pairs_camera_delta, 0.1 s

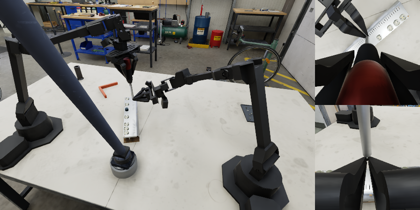R -107 -28 764, -92 38 11, -15 -59 79, 2. L -125 -133 682, 7 79 61, -61 51 -60, 34. Camera 571, 1 -80 -60

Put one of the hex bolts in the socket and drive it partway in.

R: position x=+0 y=+1 z=+0 rotation rx=-0.2 ry=+0.0 rz=+0.2 grip=-2 | L: position x=+0 y=+0 z=+0 rotation rx=+0.0 ry=-0.1 rz=+0.0 grip=-10
